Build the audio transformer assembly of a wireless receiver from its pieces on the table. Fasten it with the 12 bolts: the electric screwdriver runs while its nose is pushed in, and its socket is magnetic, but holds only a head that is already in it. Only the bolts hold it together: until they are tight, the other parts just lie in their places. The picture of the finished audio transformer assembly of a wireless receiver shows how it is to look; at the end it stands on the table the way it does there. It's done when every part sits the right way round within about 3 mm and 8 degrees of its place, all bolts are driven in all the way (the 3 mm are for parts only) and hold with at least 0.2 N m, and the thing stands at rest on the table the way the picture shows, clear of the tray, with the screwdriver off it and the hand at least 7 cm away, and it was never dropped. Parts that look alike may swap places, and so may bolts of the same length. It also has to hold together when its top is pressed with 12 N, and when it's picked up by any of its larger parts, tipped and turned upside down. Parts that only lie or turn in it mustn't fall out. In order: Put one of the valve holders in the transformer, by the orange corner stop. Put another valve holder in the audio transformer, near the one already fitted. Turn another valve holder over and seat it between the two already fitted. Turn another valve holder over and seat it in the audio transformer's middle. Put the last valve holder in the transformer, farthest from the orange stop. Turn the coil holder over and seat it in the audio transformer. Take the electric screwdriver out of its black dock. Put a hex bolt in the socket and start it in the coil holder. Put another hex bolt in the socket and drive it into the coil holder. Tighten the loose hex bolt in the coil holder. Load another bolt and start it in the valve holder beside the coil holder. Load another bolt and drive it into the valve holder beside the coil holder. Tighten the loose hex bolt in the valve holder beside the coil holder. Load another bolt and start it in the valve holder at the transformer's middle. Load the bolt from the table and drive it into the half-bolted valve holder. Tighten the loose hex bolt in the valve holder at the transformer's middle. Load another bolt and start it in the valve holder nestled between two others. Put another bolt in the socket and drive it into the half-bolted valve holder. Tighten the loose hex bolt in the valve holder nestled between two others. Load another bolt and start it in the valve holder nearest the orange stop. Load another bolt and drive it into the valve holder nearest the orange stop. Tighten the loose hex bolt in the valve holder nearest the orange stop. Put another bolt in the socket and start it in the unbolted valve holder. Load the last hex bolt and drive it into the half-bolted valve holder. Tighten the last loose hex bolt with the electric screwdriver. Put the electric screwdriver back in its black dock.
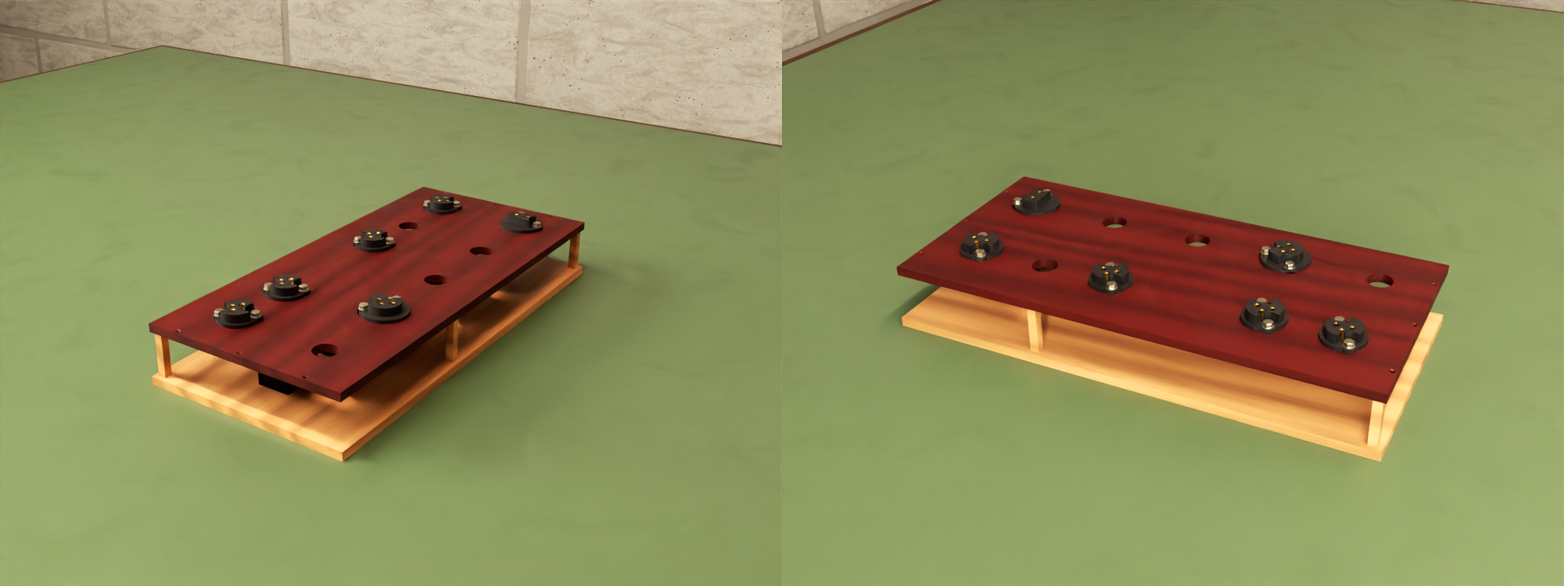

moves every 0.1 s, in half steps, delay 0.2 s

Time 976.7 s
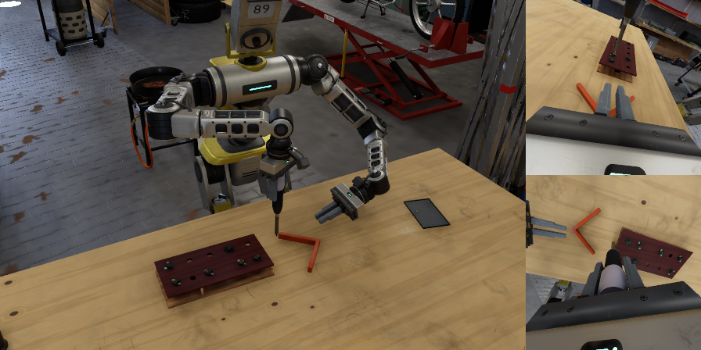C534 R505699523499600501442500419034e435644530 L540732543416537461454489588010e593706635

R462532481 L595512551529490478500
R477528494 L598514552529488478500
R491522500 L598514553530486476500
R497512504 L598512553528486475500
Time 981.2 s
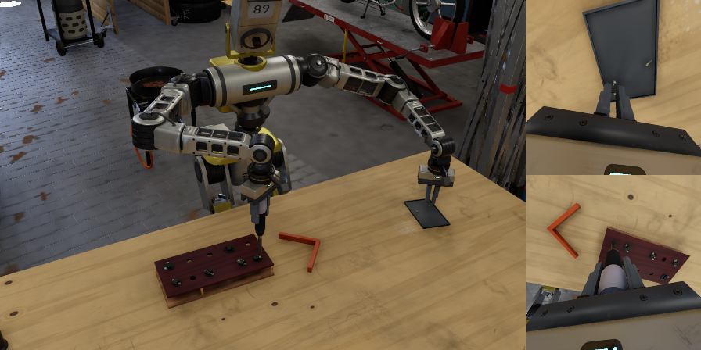C534 R495711516498600501442500419034e425651530 L641756596500600500403500522010e610678657

hold
hold
hold
hold
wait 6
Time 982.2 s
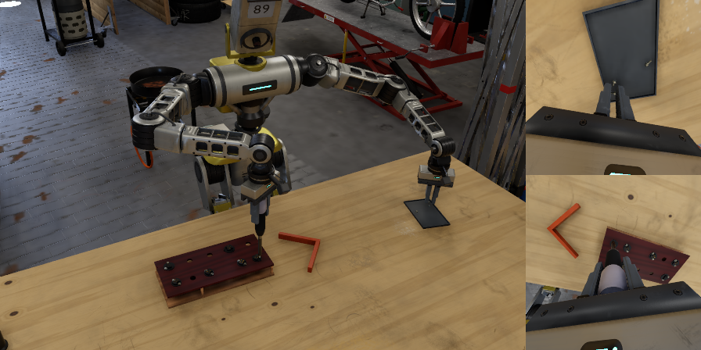C534 R495711516498600501442500419034e425651530 L641756596500600500403500522010e610678657

hold
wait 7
L497496499499502498500
L496498497499504498500
L496498496500506500500
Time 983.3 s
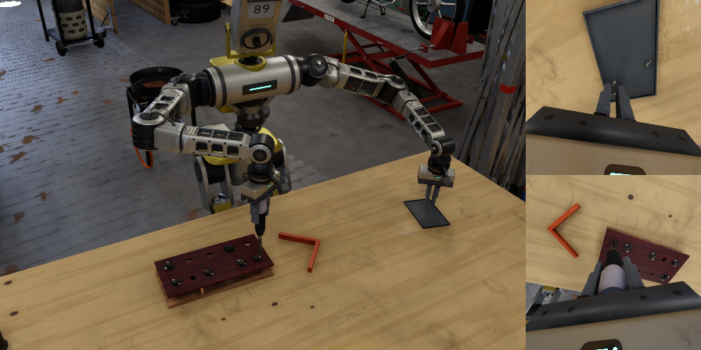C534 R495711516498600501442500419034e425651530 L641756596500600500403500522010e610678657

L496498496500506500500
L495498494500506500500
L496498493499506498500
R499496503 L497500495497506499500
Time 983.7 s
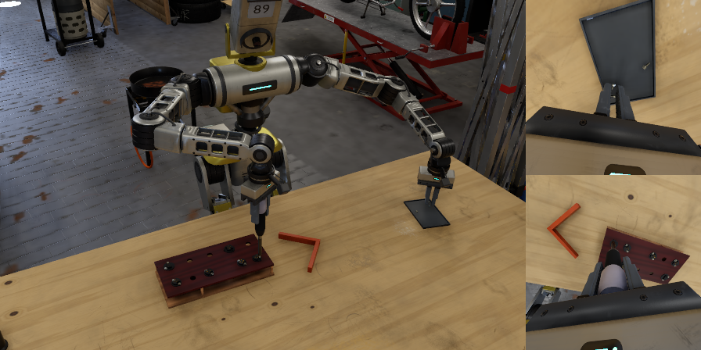C534 R495711516498600501442500419034e425651530 L640756594500600501403500526010e610678655

L499502498498504501500
R498498505 L498504501500502500500
R498500505 L499504503
R497504504 L500504504
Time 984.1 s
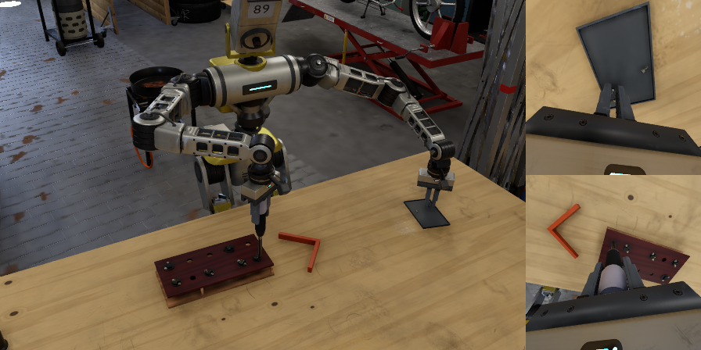C534 R495711516498600501442500419034e425651530 L640757592500600500405500530010e609679654

R496504502 L500502504
R497506504 L499500503
R498506505
R498494505
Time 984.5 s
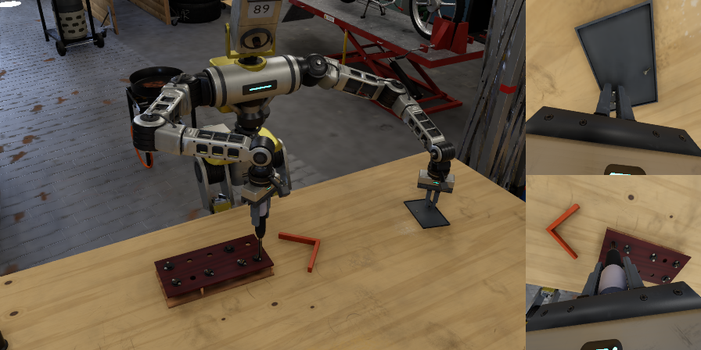C534 R495713516498600501442500418034e425652530 L641759592500600501405500530010e609680653

hold
hold
hold
hold
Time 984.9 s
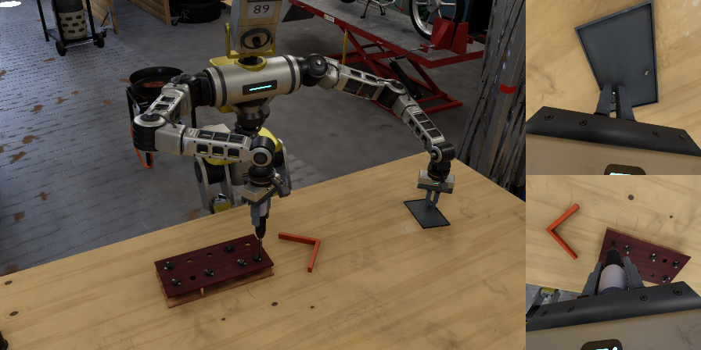C534 R495713516498600501442500419034e425652530 L641759592500600501405500530010e609680653

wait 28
R498494505
R496492506
R496490506
hold
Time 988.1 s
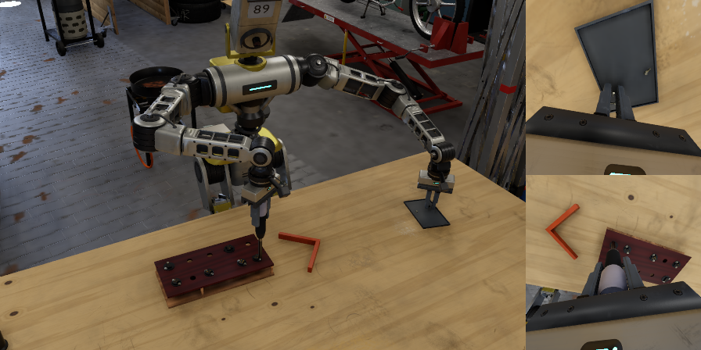C534 R495713516498600501442500419034e425652530 L641759592500600501405500530010e609680653

R498496505
R497502504
R497504504
R497504504
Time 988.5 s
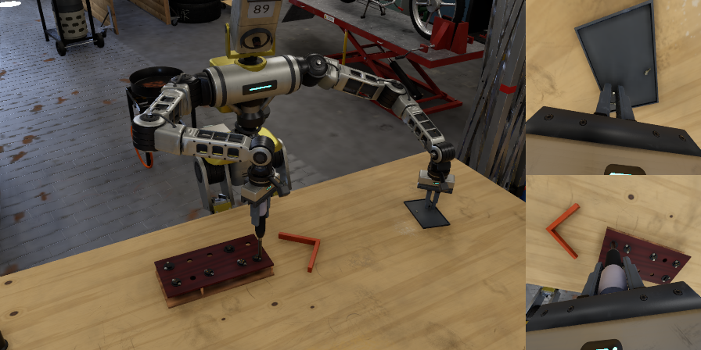C534 R495713516498600501442500419034e425652530 L641759592500600501405500530010e609680653

R497504504
R497504504
hold
hold
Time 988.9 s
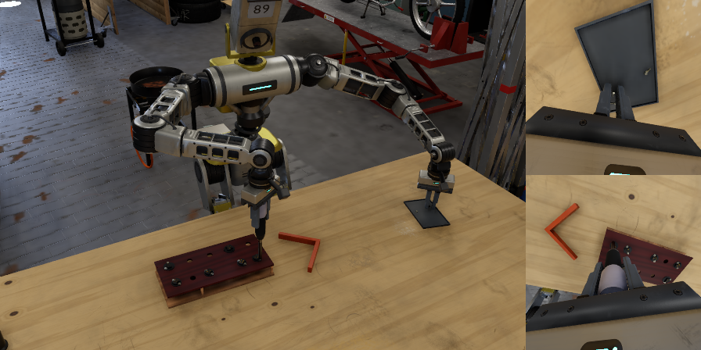C534 R495714516499600501442500418034e425653530 L641759592500600501405500530010e609680653

R497494504
hold
hold
hold
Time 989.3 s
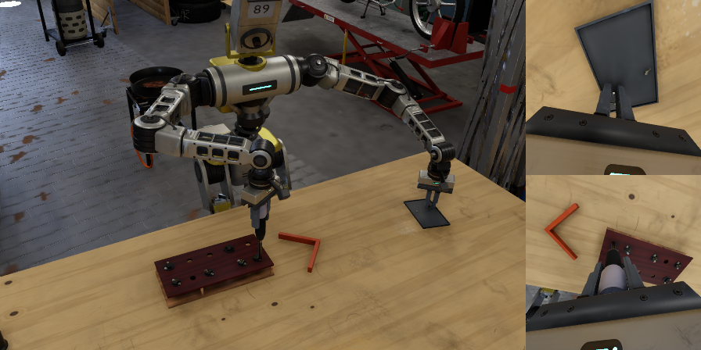C534 R495714516498600501442500418034e425653530 L641759592500600501405500530010e609680653

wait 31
L499496503500500500496
R496498504
L497496504
hold
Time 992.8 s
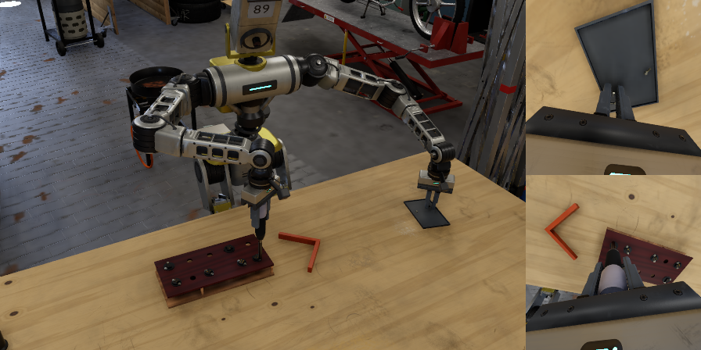C534 R495714516499600501442500419034e425653530 L641759592500600501405500530009e609680653

R498500505 L496496502
R498504505 L492494497
R497508504 L488492495
R497508504 L489494496
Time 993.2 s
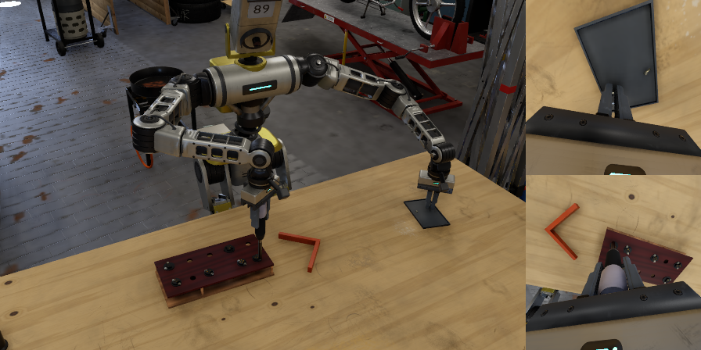C534 R495715516499600501442500419034e425653530 L641759592500600501405500530006e609680653

R497508504 L493496499
R498506505 L496498500
L496496502497500499504
hold
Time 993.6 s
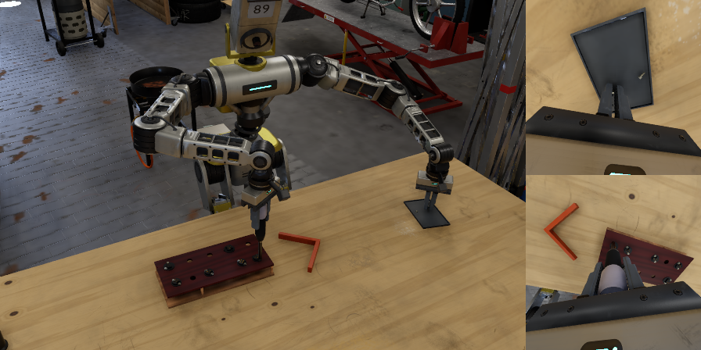C534 R495715516498600501442500419034e425653530 L639759590500600501405500530006e609681652

hold
L500496504500500500500
hold
L497494504
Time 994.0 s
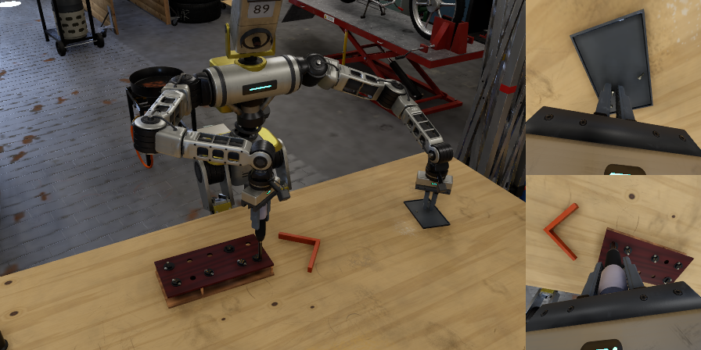C534 R495716516498600501442500419034e425653530 L638759590500600500405500530010e609681653

L498490505
L501484511
L504480516
L505484520
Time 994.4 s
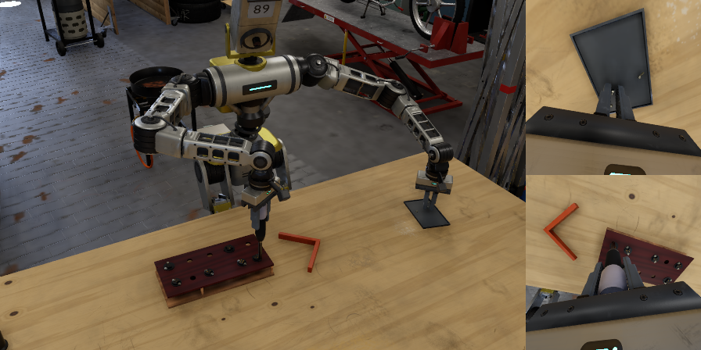C534 R495716516498600501442500419034e425653530 L639758591500600501405500530010e609680653

R498502505 L505490520
R498498505497498499500 L502494513
R498494505497494499500
R498490505499490498500
